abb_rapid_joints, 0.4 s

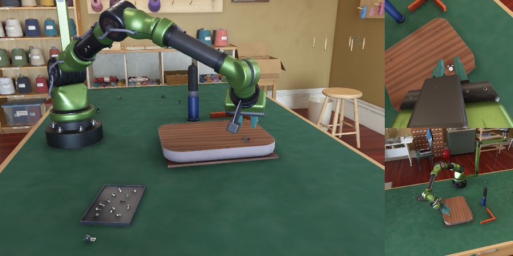R joints 54 58 27 62 -5 91 -138, 485 -222 97, 28 65 -70, 92 -40 -1, 27. Camera 200 -1078 375, 15 94 -32, 99 -16 -1
MoveAbsJ [54.2,58.3,26.9,62.0,-5.1,90.5,-137.5], vmax, fine, tool0;
g_MoveTo 26.9;

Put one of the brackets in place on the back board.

MoveAbsJ [58.8,69.1,30.3,55.6,0.0,101.7,-149.5], vmax, fine, tool0;
g_MoveTo 27.0;
